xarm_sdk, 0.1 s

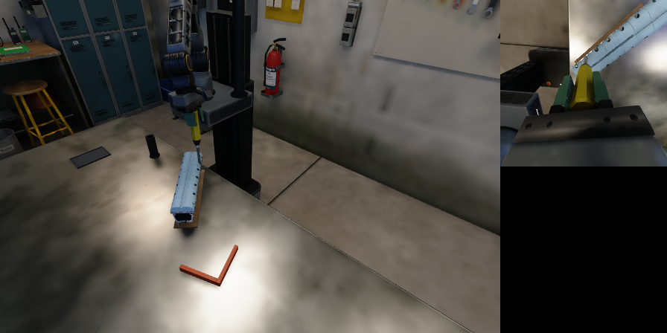R 355 346 1046, -5 20 -98, 97 26 1, 30. Base. Camera 835 1017 1476, -60 -51 -62, -66 75 2
arm.set_servo_cartesian([354.7, 345.6, 1046.1, 179.7, -11.7, 105.0])
arm.set_gripper_position(267)
base.move(0.0, 0.0, 0.0)

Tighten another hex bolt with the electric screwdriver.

arm.set_servo_cartesian([354.7, 345.7, 1043.7, 179.6, -11.7, 105.0])
arm.set_gripper_position(135)
base.move(-0.1, 0.0, 0.0)
